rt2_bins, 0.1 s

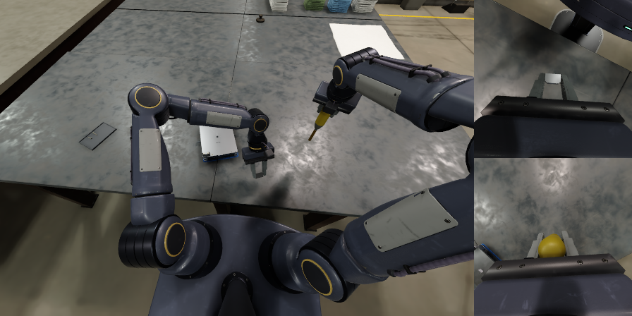R 515 -251 257, 38 -17 -91, -42 -91 0, 34. L 353 -48 60, -39 -16 -91, -37 93 0, 31. Base. Camera 40 7 691, 51 6 -86, 11 -99 0

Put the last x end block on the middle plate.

0 128 128 128 128 128 128 254 133 133 131 133 114 127 208 128 128 128
